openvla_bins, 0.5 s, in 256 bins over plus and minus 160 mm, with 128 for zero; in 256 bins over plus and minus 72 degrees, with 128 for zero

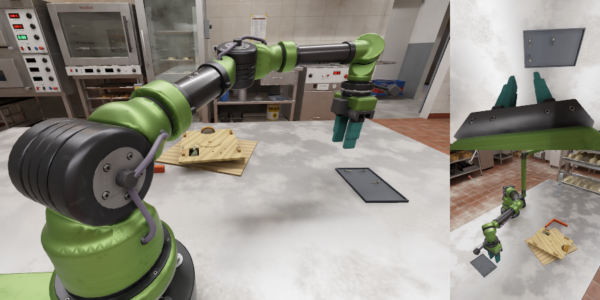R 322 -26 565, 1 91 42, 14 42 -90, 36. Camera 314, -1 -90 -43

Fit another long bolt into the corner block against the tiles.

170 178 99 128 139 133 98
